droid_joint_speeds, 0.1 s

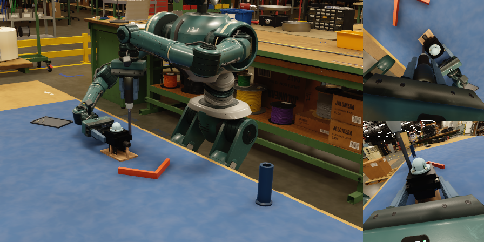R joints 45 29 -72 75 -34 49 -103, 454 32 818, -7 99 -14, 100 7 0, 72. L joints 89 30 -79 106 -89 101 116, 418 88 974, 0 1 -100, 64 -77 -1, 34. Torso joints 353. Base. Camera 1268 1432 1377, -60 -74 -30, -78 62 2

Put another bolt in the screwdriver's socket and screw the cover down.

[0.00, 0.00, 0.00, 0.01, 0.00, 0.00, 0.00, 0.44, 0.03, 0.00, 0.03, 0.00, 0.04, 0.03, 0.01, 1.00, 0.000, 0.000, 0.000, 0.00]
